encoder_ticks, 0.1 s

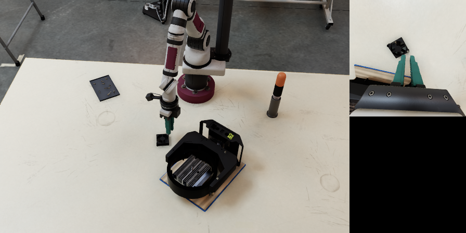R joints 18 28 130 -6 25 -91, 286 -90 50, 0 0 -100, -92 40 0, 12. Camera 1338 30 1267, -68 -6 -73, -9 100 0
2250,2365,3528,1983,2337,1012,12

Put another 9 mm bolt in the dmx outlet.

2255,2370,3528,1985,2331,1009,12
